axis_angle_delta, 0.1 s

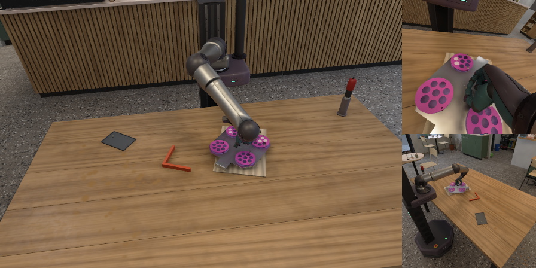R 517 33 46, -20 -30 -93, -82 57 0, 0, tips 18 39 106, 19 51 108, 6 43 72, -10 41 64, -21 40 57. Base. Camera 1455 -187 877, -78 5 -62, 10 99 -4

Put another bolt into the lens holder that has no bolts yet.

position: 0.0 0.0 -0.3; rotation: 0.57 -0.13 0.81 1.9; thumb: 0.0 0.1 0.0; index: 0.0 -0.1 0.0; middle: 0.0 0.0 0.0; ring: 0.0 0.0 0.0; little: 0.0 0.0 0.0
